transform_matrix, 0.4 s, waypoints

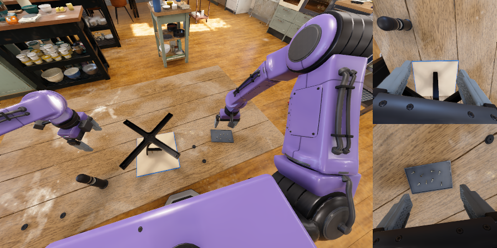R 447 -343 144, 0 0 -100, 28 96 0, 92. L 461 298 283, 1 0 -100, 97 -26 1, 88. Base. Camera 119 -20 754, 54 -15 -83, -27 -96 0
right matrix: -0.959 0.284 -0.001 0.447 0.284 0.959 0.005 -0.343 0.002 0.004 -1.000 0.144; gripper: 0.092
left matrix: 0.256 0.967 0.008 0.461 0.967 -0.256 -0.001 0.298 0.001 0.008 -1.000 0.283; gripper: 0.088
base: 0.000 0.000 0.000

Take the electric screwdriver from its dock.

right matrix: -0.954 0.298 0.000 0.449 0.298 0.954 0.003 -0.354 0.001 0.003 -1.000 0.105
left matrix: 0.256 0.967 0.007 0.461 0.967 -0.256 -0.001 0.298 0.001 0.007 -1.000 0.283
